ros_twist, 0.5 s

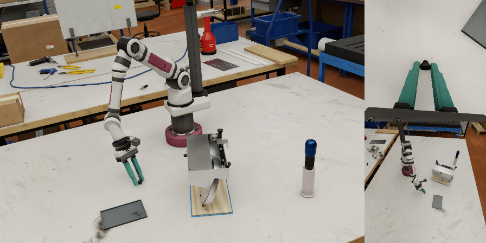R 235 -283 16, 33 17 -93, 47 -88 0, 21. Camera 1382 -471 818, -85 29 -45, 37 92 -10

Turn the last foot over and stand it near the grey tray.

twist: {linear: {x: 0.007, y: 0.007, z: 0.044}, angular: {x: 0.01, y: 0.04, z: 0.04}}
gripper: {position: 0.000}
